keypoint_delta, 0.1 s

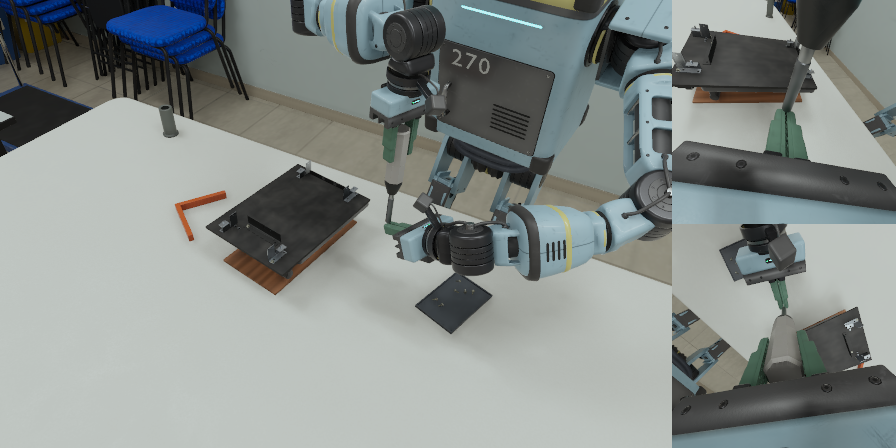R 123 481 733, 0 100 1, -80 0 -60, 33. L 130 661 724, -53 45 72, 81 0 59, 1. Base. Camera 826, 2 67 74, 100 -3 0

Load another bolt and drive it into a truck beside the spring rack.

R500499500474499481526499520 L500500500507500505493500495 B500500500
